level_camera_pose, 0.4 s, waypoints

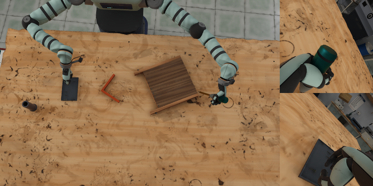R -411 1430 452, 0 100 0, -25 0 -97, 2, tips 14 29 91, 15 51 92, 5 37 62. L 402 1304 280, -74 19 -64, -55 -72 42, 0, tips 13 -41 101, 20 -40 102, 4 -32 97. Base. Camera 1466, 1 97 25, 100 -1 0
R397858363500600500475500403002t500500500i500500500m500500500 L600826320426519436445428542000t500500500i500500500m500500500 B500500500

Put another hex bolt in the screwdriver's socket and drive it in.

R397857363500600500475500403002i500499500 L600827320426520435444428542000t505488495i496511494m500502499
